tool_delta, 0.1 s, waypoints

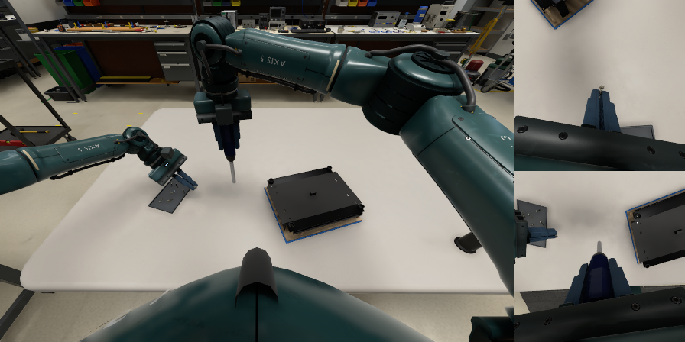R -69 270 366, 0 100 0, 99 0 17, 29. L -213 460 391, 61 78 -12, -52 29 -80, 2. Base. Head 0 45. Camera 1291, 0 71 71, 100 0 0

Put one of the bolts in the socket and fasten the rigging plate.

R500500500500500500472 L523481511513529482503 B500499501 E501500
